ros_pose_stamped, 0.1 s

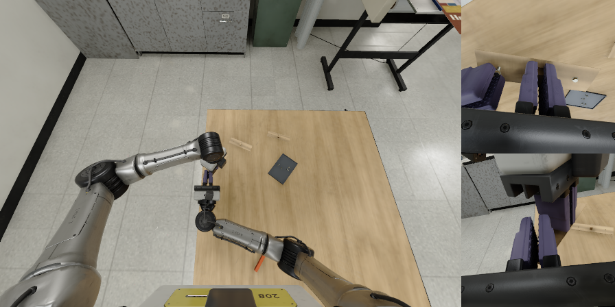R 381 88 973, 100 0 3, 0 -100 -1, 6. L 426 63 962, 0 0 -100, 82 -57 0, 7. Base. Head 0 69. Camera 216 0 1613, 37 0 -93, 0 -100 0
right_pose: {position: {x: 0.3810, y: 0.0885, z: 0.9729}, orientation: {x: -0.696, y: 0.005, z: -0.718, w: 0.003}}
right_gripper: {position: 0.0063}
left_pose: {position: {x: 0.4263, y: 0.0631, z: 0.9623}, orientation: {x: -0.887, y: -0.461, z: 0.002, w: 0.001}}
left_gripper: {position: 0.0066}
base: {forward: 0.0000, left: 0.0000, turn_left: 0.000}
head: {pan: 0.000, tilt: 1.196}

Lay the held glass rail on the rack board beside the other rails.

right_pose: {position: {x: 0.3800, y: 0.0885, z: 0.9707}, orientation: {x: -0.696, y: 0.005, z: -0.718, w: 0.003}}
right_gripper: {position: 0.0203}
left_pose: {position: {x: 0.4263, y: 0.0631, z: 0.9624}, orientation: {x: -0.887, y: -0.461, z: 0.002, w: 0.001}}
left_gripper: {position: 0.0000}
